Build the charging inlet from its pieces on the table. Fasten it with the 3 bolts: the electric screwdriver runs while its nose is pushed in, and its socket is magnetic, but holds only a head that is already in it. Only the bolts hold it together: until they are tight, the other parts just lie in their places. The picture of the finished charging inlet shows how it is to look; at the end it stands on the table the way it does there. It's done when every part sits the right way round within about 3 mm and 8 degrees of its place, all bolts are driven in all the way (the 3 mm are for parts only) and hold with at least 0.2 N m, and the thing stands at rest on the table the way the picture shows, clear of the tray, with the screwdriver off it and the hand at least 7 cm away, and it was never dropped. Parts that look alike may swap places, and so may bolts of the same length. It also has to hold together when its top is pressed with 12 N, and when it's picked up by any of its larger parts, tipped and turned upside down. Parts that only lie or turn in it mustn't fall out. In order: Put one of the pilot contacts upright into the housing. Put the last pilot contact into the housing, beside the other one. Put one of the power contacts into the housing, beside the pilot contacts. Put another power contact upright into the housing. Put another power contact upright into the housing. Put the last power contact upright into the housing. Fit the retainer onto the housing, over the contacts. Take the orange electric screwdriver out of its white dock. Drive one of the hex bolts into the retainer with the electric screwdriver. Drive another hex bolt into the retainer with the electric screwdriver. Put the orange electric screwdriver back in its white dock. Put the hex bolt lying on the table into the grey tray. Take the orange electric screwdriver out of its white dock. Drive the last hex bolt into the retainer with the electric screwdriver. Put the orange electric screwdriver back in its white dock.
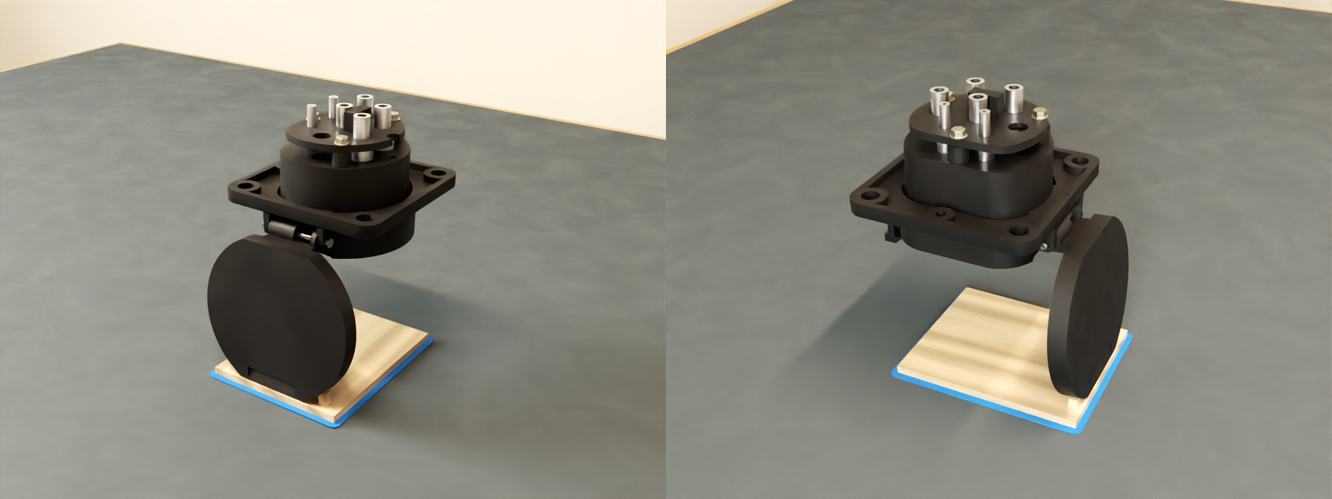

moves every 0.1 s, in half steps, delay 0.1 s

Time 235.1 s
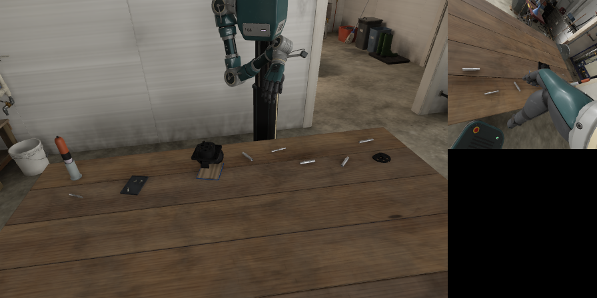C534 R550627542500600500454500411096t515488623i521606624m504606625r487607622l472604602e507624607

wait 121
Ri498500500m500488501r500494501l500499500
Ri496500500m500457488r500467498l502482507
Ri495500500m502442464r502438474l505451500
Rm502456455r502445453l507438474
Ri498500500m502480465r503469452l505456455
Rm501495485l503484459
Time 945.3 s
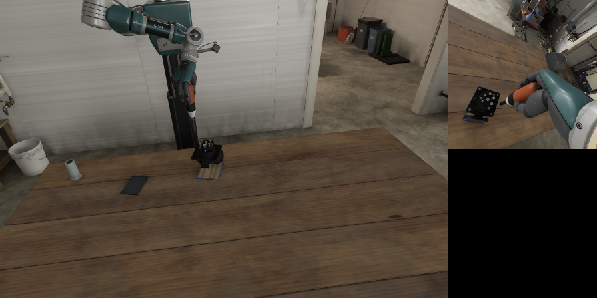C534 R456602489500600500462500407026t516526624i523568625m507567625r490543556l478542551e388525503

R400490474498500500500e398488514
R400494472498502500500i498483494
R402496472
R402498472e399500530
R400498472
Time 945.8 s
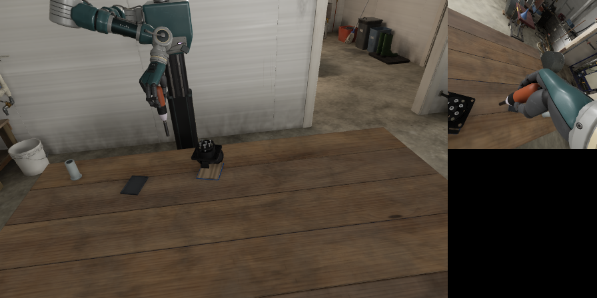C534 R429601481501600499462499408026t515526624i523568625m507567625r490543556l478542551e361523508

R400498472e401504542
R400498470498500500500
R400498470e408512555
R398500472
R400498470498502500500e422516561
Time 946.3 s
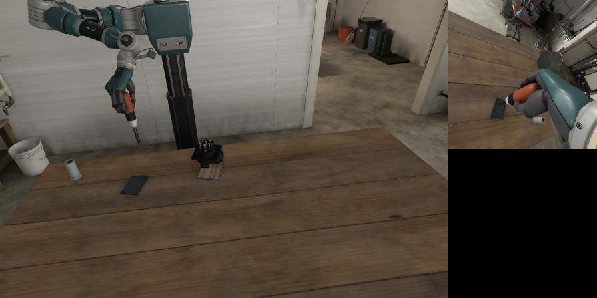C534 R402601473501600499462499408026t515526624i523567625m507567625r490543556l478542551e336526522

R403496468
R405494468
R406496473e440538560
R416494478
R431496483
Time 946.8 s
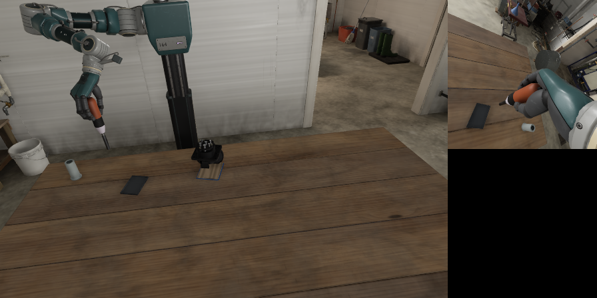C534 R376601465501600498461499408026t515526624i523567625m507567625r490543556l478542551e320533537

R455494488
R475494493
R490496499
hold
hold
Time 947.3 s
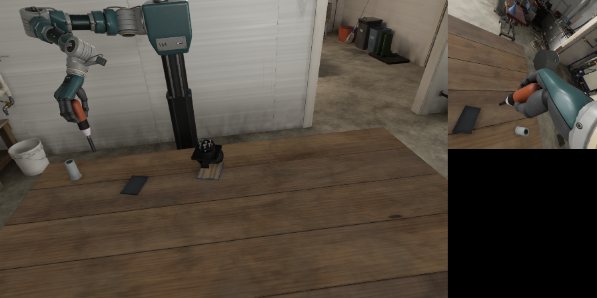C534 R369601462501600498461498408026t515526624i523567625m507567625r490543556l478542551e317535541

hold
hold
Rm499487495 B498498500
B493491500
B487482500
B480473499
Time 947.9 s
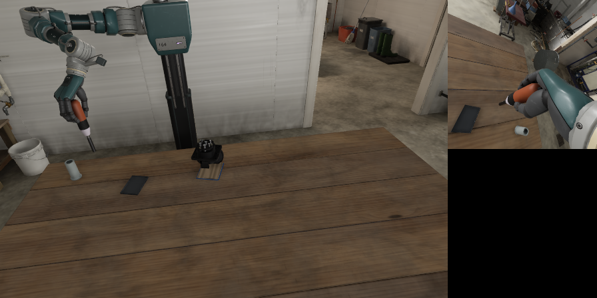C534 R366601464501600498461498408026t515526624i523567625m506567625r490543556l478542551e313535543

Rt502530489 B474466498
B469460499
B467456499
B466455499
B466456499
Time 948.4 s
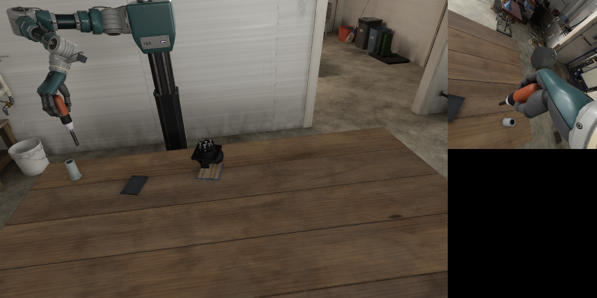C534 R341601478501600498461498408026t514526624i523567625m506567625r490543556l478542551e290535557

Ri499484495 B468458499
B471461499
B475466499
B480473500
Ri497484495 B486482500
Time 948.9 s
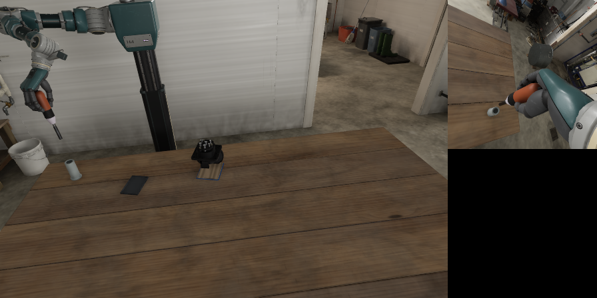C534 R320601491501600498460498408026t514527624i524567625m506568625r490543556l478542551e269535569

R506496501500500500500 B493491500
hold
hold
Rt504529489
hold
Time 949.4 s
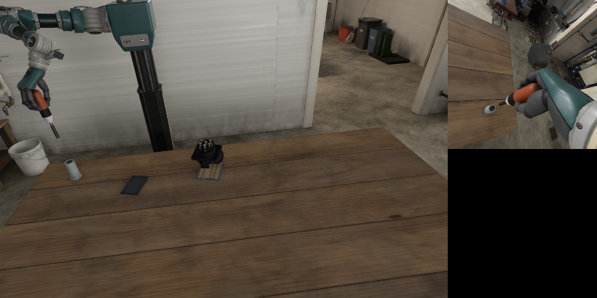C534 R319601492501600498460499408026t514527624i524567625m506568625r490543556l478542551e267535570

hold
hold
hold
hold
hold
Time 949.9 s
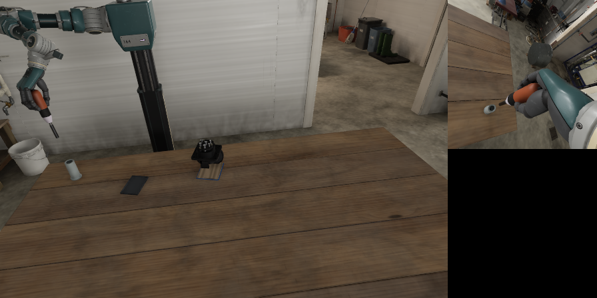C534 R318601492502600498460499408026t515526624i524567625m506567625r490543556l478542551e266535571

hold
hold
R502508502
R504522502
R506546503
R506564501
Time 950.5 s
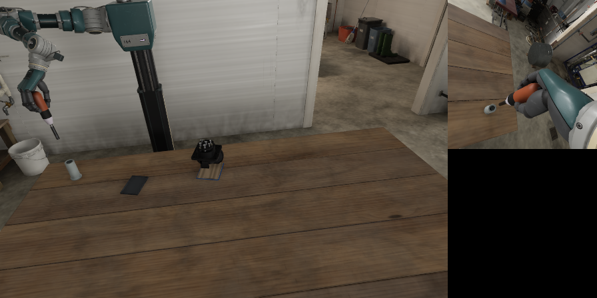C534 R318605492502600498460499408026t515526624i524567625m506567625r490543556l478542551e267537570

R506568501
R504560502
R504542504
R502524504
R502508504
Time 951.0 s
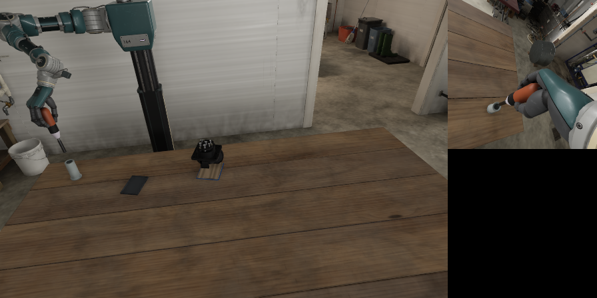C534 R319620492502600498460499408026t515527624i524567625m506567625r490543556l478542551e269541566

hold
R502496502
hold
hold
hold
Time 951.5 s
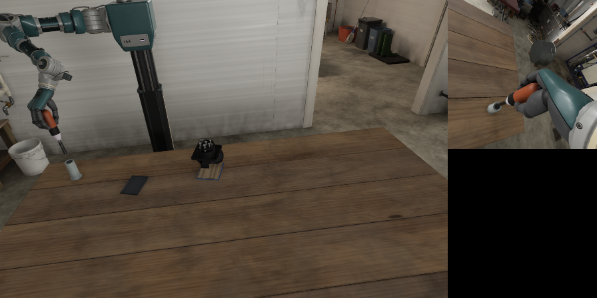C534 R319621492502600498460499408026t515527624i524567625m506567625r490543556l478542551e269542566

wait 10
R502498502
R502504504m499486495
R504514504t504530489
R504528502500498502500
R504540502500498504500
R504550502500500504500
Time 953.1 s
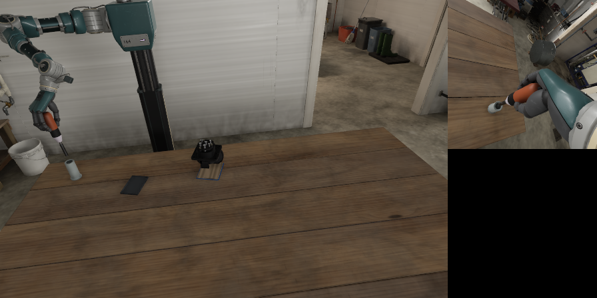C534 R319626492501600498461498408026t516527624i524567625m506567625r490543556l478542551e270544564

R504554504
R502554504
R502554504
R502552502t502530489e511534489
R504548502
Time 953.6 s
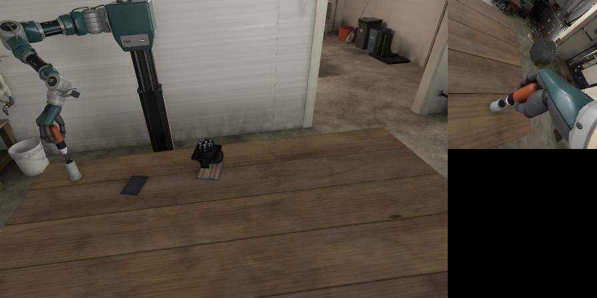C534 R319641492499600498461498408026t516526624i524567625m505567625r490543556l478542551e273551560

R504538502
R502530502
R500522502
R500516502
R502508502
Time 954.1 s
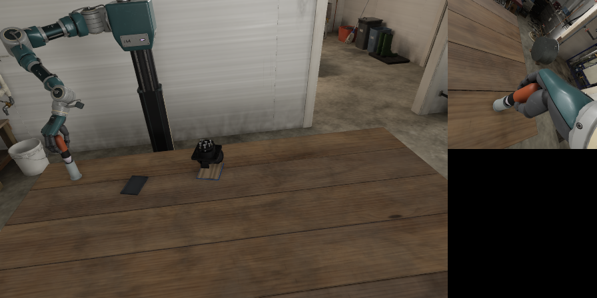C534 R319651492499600498461498408026t515527624i524567625m505567625r490543556l478542551e275556559

R502504502
hold
hold
R502496502
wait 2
R502498502t501515496i499492498m500493498
Rt499500500i500499500m500499500
Rt500499500i500501500m500501500
Rt500499500i500502500m500502500
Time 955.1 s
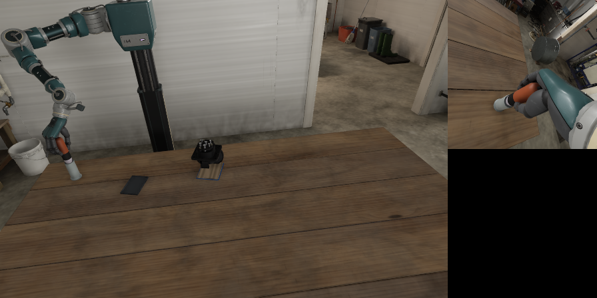C534 R319652492499600498461498408029t515525624i524568625m505568626r490543556l478542551e275556558

Rt500499500i500502500m500502500
Rt500498500i500503500m500503500
Rt500492500i500508500m500508500r500498503l501498502
Rt500488500i500513500m500512500r500499503l500499502
Rt500487500i500514500m501513500r500498507l501498505
Ri500508500r500500504l500499503
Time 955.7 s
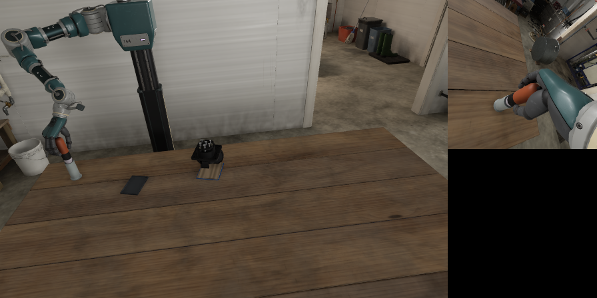C534 R319652492499600498461498408050t515515625i524580626m505579626r490542559l478541553e275556558

Rm501504499r500499503l501498504
Rr500500502
Rl500499502
Rr500500502l500500502
R502496502r500500502
R502488502
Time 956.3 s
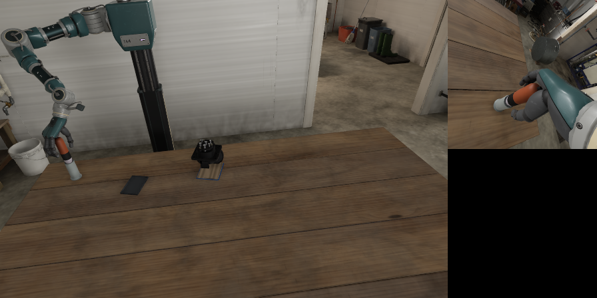C534 R319652492499600498461498408062t515508624i524585626m507585625r490541565l479538559e275556558

R502476502r500499501l500501501
R502462502r500499501
R504448502e489474509
R502438504
R502432502
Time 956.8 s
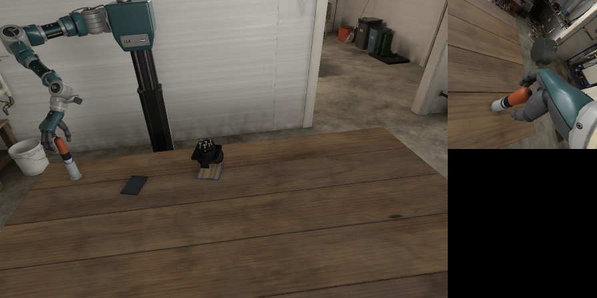C534 R319641492499600498461498408062t515508624i524585626m507585625r490540566l479539560e272551561

R502432500
R504438500
R506446501e495476508
R506458501
R502470500
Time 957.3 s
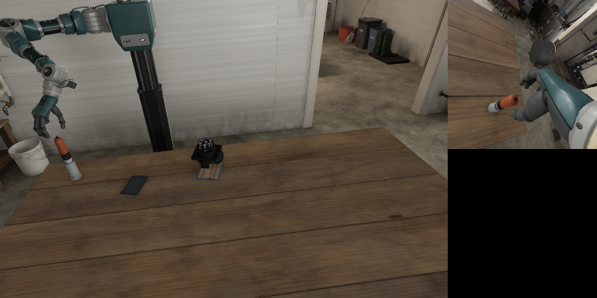C534 R319626492499600498461497408062t515508624i524585626m507585625r490540566l479539560e270545564

R500484502
hold
hold
hold
hold
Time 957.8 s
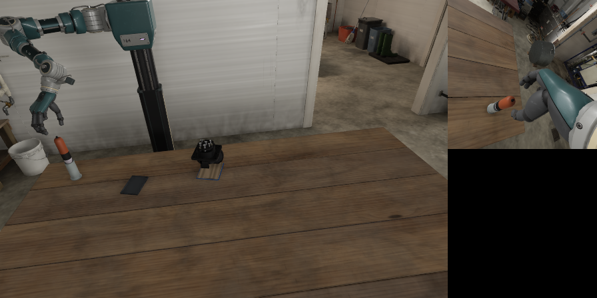C534 R319624492499600498461498408062t515508624i524585626m507585625r490540566l479539560e269545565

hold
hold
hold
hold
hold
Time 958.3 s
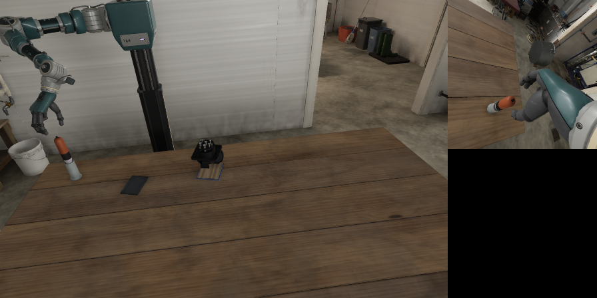C534 R319624492499600498461498408062t515508624i524585626m507585625r490540566l479539560e269545565

done
